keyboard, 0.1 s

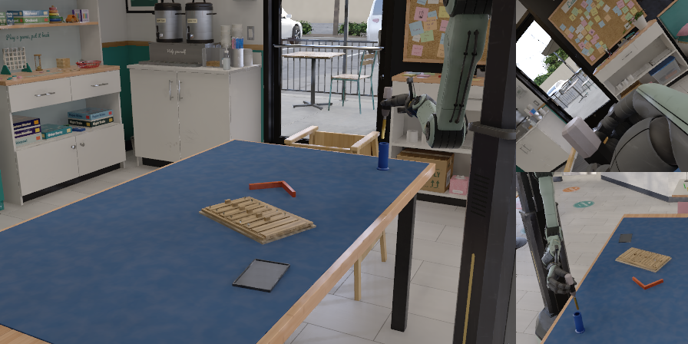R 499 369 2211, -69 19 69, 71 0 71, 23, tips 20 37 147, 29 80 149, 7 79 149, -13 51 68. Base. Camera 637, 0 28 96, 100 1 0

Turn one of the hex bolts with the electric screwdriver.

> x15
